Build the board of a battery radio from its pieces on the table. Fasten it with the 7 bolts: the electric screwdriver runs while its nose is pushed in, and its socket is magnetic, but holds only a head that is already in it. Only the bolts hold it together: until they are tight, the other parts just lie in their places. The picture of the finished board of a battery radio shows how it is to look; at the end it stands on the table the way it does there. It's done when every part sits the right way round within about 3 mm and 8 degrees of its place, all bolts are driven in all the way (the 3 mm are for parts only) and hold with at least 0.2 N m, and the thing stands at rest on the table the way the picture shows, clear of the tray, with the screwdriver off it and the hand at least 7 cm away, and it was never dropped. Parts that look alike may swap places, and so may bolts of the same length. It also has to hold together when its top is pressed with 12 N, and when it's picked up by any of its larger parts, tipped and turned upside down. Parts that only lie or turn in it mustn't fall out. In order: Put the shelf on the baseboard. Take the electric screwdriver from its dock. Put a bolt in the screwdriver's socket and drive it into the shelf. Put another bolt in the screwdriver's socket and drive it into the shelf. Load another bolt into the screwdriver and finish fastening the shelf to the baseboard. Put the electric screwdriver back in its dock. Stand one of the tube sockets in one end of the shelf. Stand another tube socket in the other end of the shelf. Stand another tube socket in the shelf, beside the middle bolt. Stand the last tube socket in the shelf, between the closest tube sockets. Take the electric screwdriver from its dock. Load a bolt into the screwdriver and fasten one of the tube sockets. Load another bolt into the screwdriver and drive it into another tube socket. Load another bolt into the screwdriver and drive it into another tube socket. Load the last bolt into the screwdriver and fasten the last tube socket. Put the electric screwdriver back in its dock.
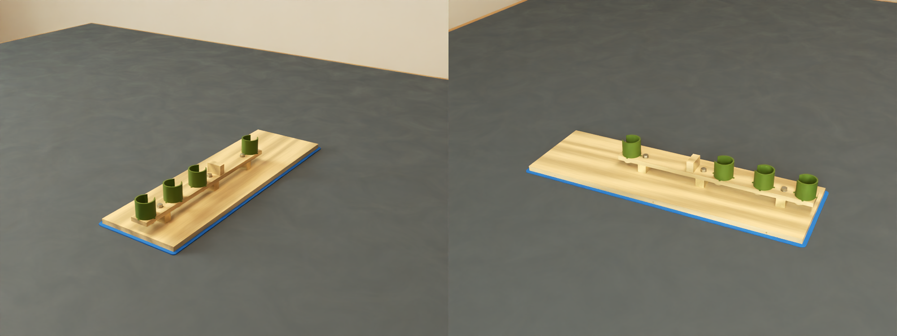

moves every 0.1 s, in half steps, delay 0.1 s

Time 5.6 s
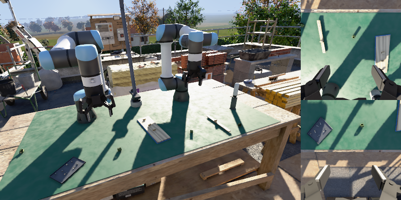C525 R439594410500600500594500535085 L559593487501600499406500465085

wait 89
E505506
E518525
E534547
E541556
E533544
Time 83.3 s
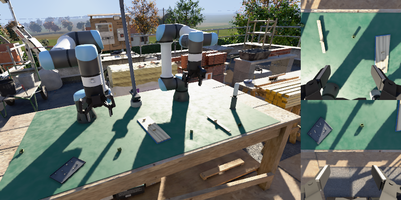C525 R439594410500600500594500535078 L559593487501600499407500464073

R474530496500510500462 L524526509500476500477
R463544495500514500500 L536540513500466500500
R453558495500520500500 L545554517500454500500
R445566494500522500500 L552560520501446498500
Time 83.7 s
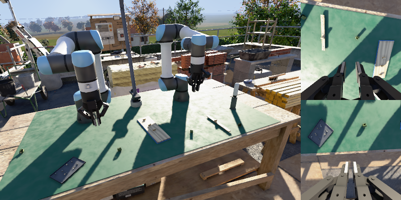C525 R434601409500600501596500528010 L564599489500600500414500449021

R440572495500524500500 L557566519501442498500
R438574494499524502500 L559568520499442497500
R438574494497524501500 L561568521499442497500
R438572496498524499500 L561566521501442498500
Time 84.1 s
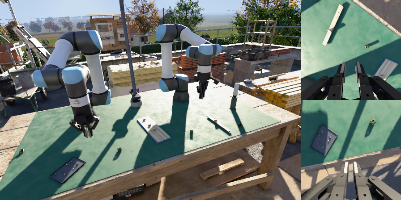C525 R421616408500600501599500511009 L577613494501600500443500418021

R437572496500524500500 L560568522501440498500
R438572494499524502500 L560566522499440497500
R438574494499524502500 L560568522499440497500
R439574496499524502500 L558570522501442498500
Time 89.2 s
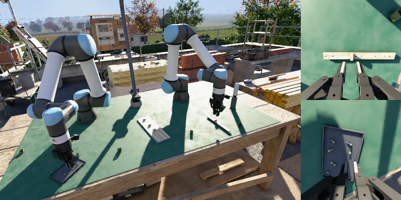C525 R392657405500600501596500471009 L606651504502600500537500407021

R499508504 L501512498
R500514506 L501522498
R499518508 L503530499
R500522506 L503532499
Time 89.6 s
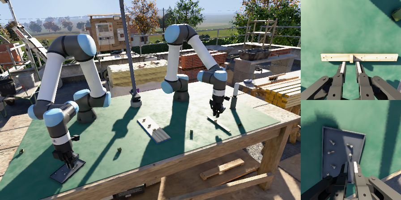C525 R391659406500600501596500471009 L606655504501600501537500407021

R499520504 L501528498500500500500
R499518502 L500524500
R500510500 L500516500
R500506500 L500510500
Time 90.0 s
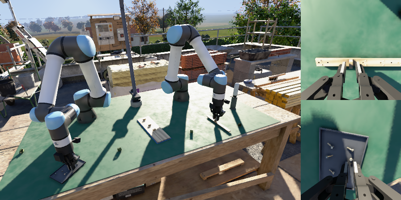C525 R391664407500600501596501471009 L606661504501600501537500407021

R500504500 L500506500500500500479
R500504500
R500502500500500500490 L500500500
L500494500
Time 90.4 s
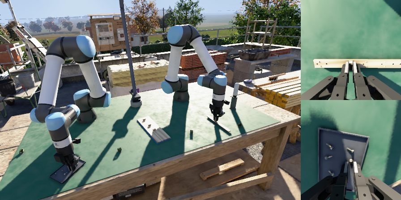C525 R391664407500600501596500471009 L606662504501600501537500407007

L500484500
L500468500
L499456502
L500452500
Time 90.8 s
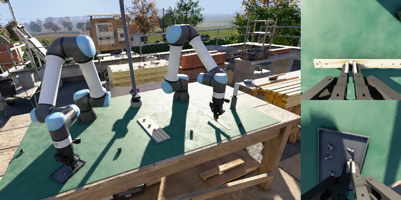C525 R391664407500600501596500471002 L606655504501600501537500407007

L501456498
R500496500 L500468500
R500488500 L500480500
R500476500
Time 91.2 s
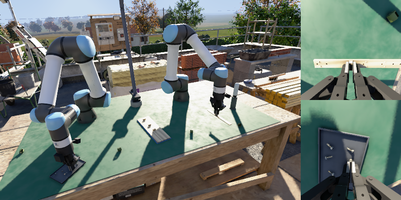C525 R391663407500600501596500471002 L606648504501600501537500407007

R500468500
R501464498 L500500500
R500466500
R500474500
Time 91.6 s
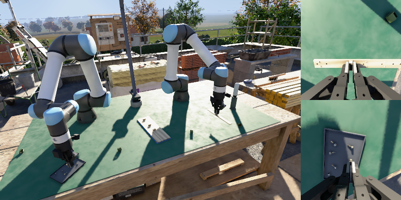C525 R391657407500600500596500471002 L606648504501600501537500407007

R500484500
hold
hold
hold
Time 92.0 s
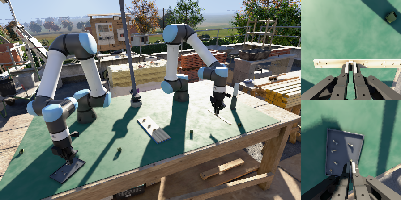C525 R391654407500600501596500471002 L606648504501600501537500407007

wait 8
L496500500500504500500
L489500500500508500500
L477498498500518500500
L460498498500530500500
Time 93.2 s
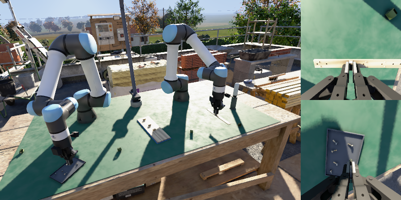C525 R391654407500600501596501471002 L604648504501600501533500405007

L444498496499542502500
L427496496497554501500
L414496496499564502500
L410496494500568500500
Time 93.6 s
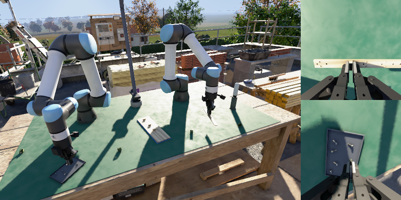C525 R391654407500600501596501471002 L591647503501600500498500400007

L410494494499568502500
L410494496499568502500
L407494497499570502500
L408496495499570502500
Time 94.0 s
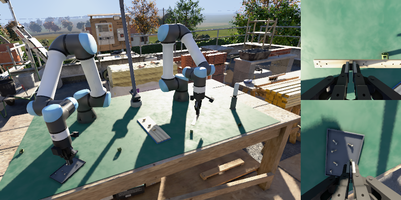C525 R391654407500600501596501471002 L571646502502600500448501415007

L408496495499568502500
L408496495499568502500
L410494494499568502500
L410496494501568503500
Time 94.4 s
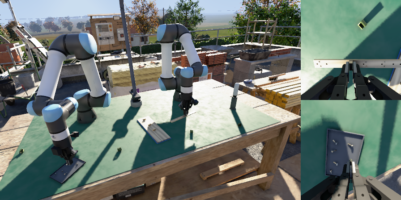C525 R391654407500600501596501471002 L550645501501600499412501452007

L410496496499568502500
L408496495499568502500
L408496493499570504500
L410496494499568502500
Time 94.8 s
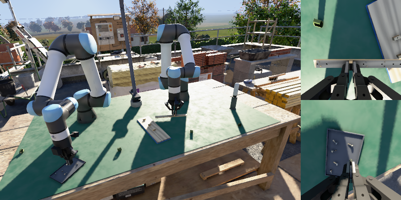C525 R391654407500600501596501471002 L530644500501600499400501502007

L408496493499568502500
L408496495499568502500
L412498497499568502500
L412498495499568502500
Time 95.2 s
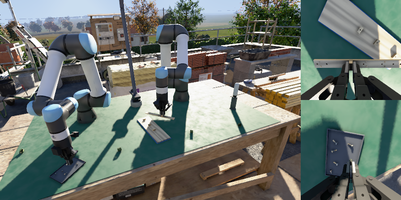C525 R391654407500600501596501471002 L510643499500600499415501552007

L419502495499562502500
L431510496499552502500
L448522496499540504500
L467536496499526504500
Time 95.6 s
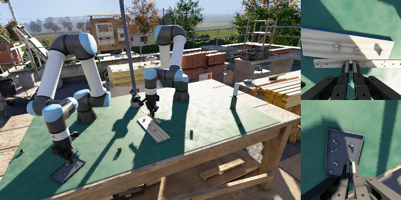C525 R391654407500600501596501471002 L493645498499600499447501585007

L481542499499514502500
L494540500
L500532500
L500522500
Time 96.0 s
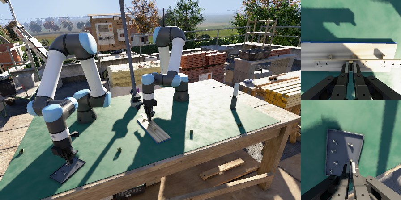C525 R391654407500600501596500471002 L490654498498600499453500588007

L500512500
hold
hold
hold
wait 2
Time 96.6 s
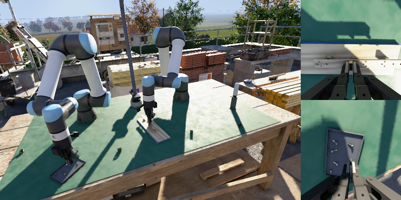C525 R391654407500600501596500471002 L490655498498600498453501588007

L500500500500502500500
hold
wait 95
L504506500501500498500
L509514499503500499500
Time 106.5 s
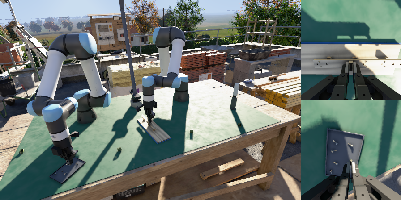C525 R391654407500600501596500471002 L490655498498600498453501588007

L506516500
L502512501
L500508500
L501506498
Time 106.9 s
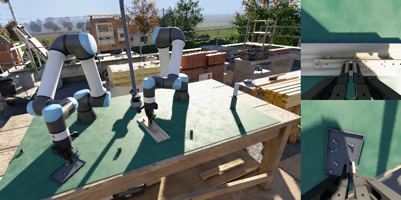C525 R391654407500600501596500471002 L491658498499600500453500588007

hold
hold
hold
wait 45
L500500500500500500514
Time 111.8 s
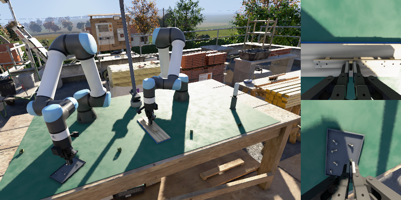C525 R391654407500600501596500471002 L491659497499600500453500588007

L500500500500500500510
hold
hold
hold
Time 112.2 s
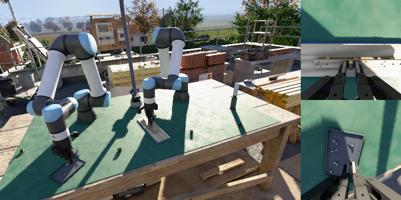C525 R391654407500600501596500471002 L491659497499600500453500588017

L500496500
L500490500
L500478500
L500468500500500500538
L504458501
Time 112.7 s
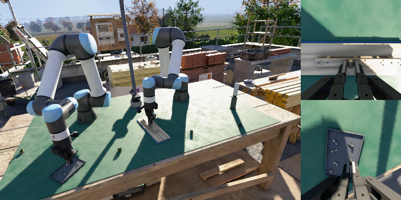C525 R391654407500600501596500471002 L492657497499600499453500588017

L511452504500498500500
L523450507500494500500
L538458512501488498500
L557464519501484498500
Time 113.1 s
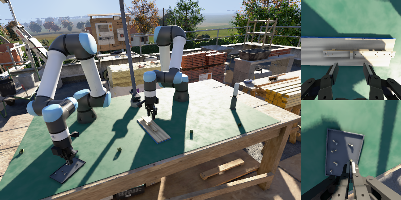C525 R391654407500600501596500471002 L495645498498600499450500587055

L573470523502480501500
L582470526500476500500
L589472529501474498500
L591472530501474498500
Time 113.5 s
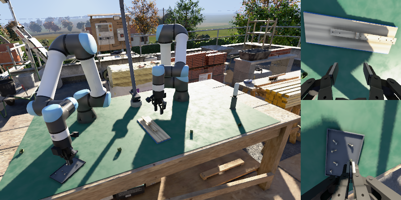C525 R391654407500600501596500471002 L509640503498600499439500579055

L592470528503474499500
L590470527503474499500
L591470530501472496500
L591470530501474496500
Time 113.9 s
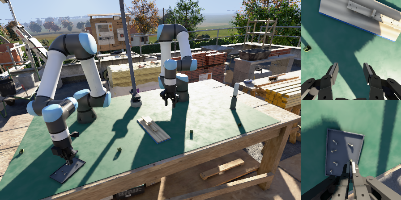C525 R391654407500600501596500471002 L529633509498600499425500566055

L592470528501474498500
L594468529501474498500
L591470530503474497500
L591470530503474497500
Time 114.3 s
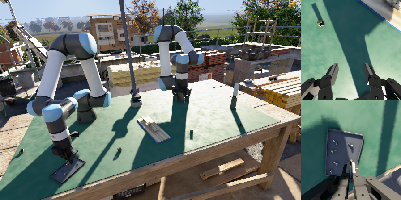C525 R391654407500600501596500471002 L549627516499600498413500550055

L591472530503474499500
L591470530501472498500
L591470530501472498500
L591468530503474497500
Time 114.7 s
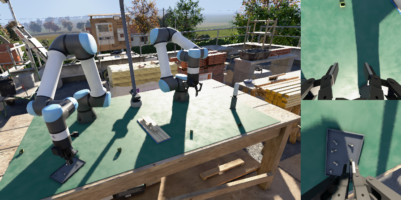C525 R391654407500600501596500471002 L568620523499600498405500532055

L591470530503474497500
L593470531503474499500
L594470529501474498500
L594470529501474498500
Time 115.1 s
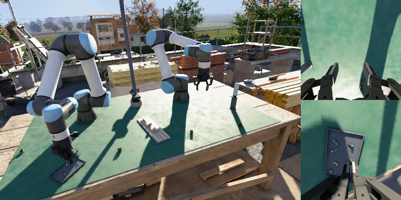C525 R391654407500600501596500471002 L590613530500600499401500510055

L594470529503474499500
L596472530503474499500
L594476529503476499500
L593482531503482499500
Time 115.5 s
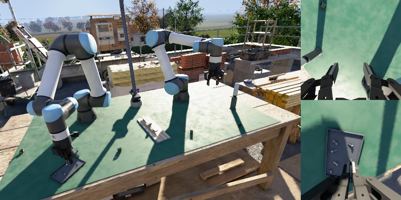C525 R391654407500600501596500471002 L608607536500600499400500493055

L595486531501486498500
L594494529501492498500
L596502530501496498500
L595506531
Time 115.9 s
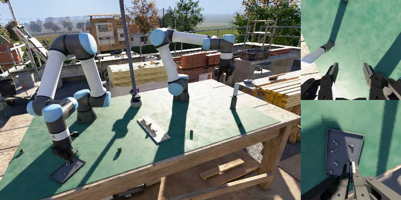C525 R391654407500600501596500471002 L628604543500600500402500482055

L591506530
L583506525
L567504521
L546504515
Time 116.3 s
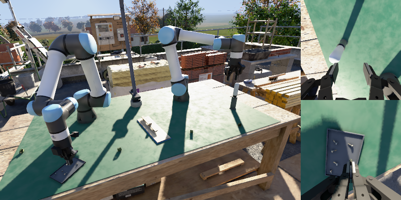C525 R391654407500600501596500471002 L647606549500600500402500481055

L529502509
L516502504
hold
hold
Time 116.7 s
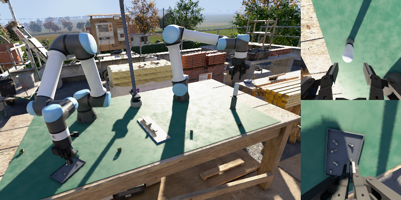C525 R391654407500600501596500471002 L655606552500600500402500482055

hold
hold
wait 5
L501504498
L503510499
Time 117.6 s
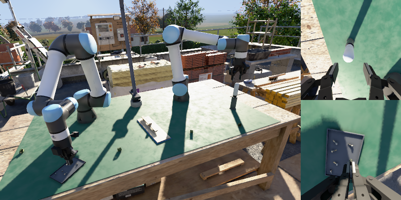C525 R391654407500600501596500471002 L655606552501600500402501482055

L505520498
L508530495
L508538495
L505540498
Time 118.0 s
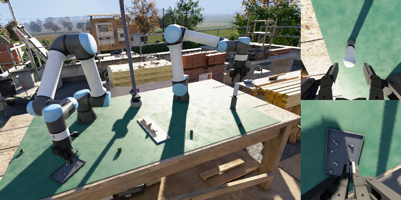C525 R391654407500600501596501471002 L656611551500600500402500482055

L501542498
L500542500
L500534500
L500524500
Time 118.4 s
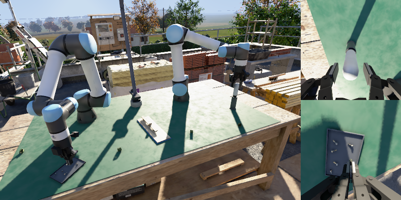C525 R391654407500600501596501471002 L657620550500600500402500482055

L498512499
L500504500
hold
L500500500500500500460
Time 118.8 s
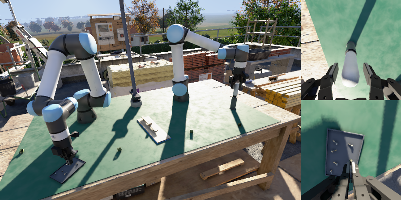C525 R391654407500600501596500471002 L657623550501600500402501482055

L500500500500500500460
L500500500500500500460
L500502500500500500490
L500500500500500500490
L500496500500500500490
L500490500
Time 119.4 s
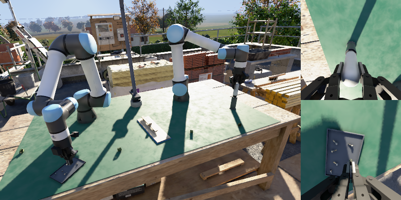C525 R391654407500600501596501471002 L657623550501600500402501482032

L500476500
L500460500
L500442500
L503428499
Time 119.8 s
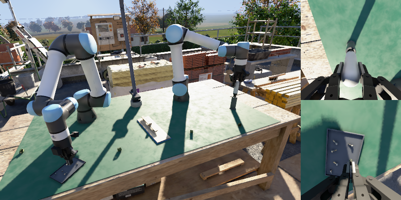C525 R391654407500600501596501471002 L656617550501600500402501482032

L501422498
L498422499
L500428500
L500440500
